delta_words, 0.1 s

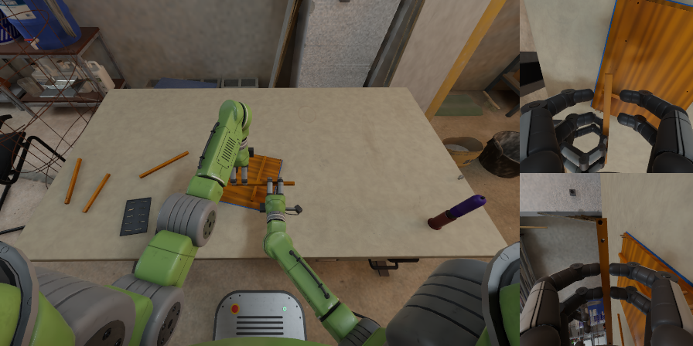R 53 696 427, 1 18 98, -1 98 -18, 7, tips 18 -13 129, 18 10 128, -18 11 128, -18 -11 128. L -69 660 424, 0 98 -17, 0 17 98, 32, tips 18 24 131, 18 -24 131, -18 -24 131, -18 24 131. Base. Head 0 56. Camera 1559, 0 83 56, 100 0 0

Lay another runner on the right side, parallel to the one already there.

R right 0 tipaway 0 close 7t500502500i500495497m500493496r500506497 L right 11 down 15 near 2 cw 1 tipright 1 open 1t500500500i500500500m500500500r500500500 B500500500
